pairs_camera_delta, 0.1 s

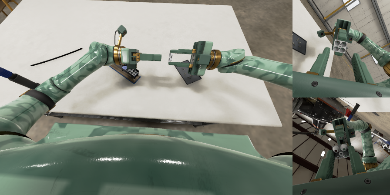R 98 -147 361, -100 -7 2, -6 91 40, 30. L 41 -148 360, 100 6 -2, -4 41 -91, 46. Base. Camera 483, 0 -36 -93

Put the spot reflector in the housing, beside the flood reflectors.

R: grip=-5 | L: position x=+9 y=-1 z=+1 rotation rx=+0.0 ry=+0.2 rz=+0.5 grip=-4
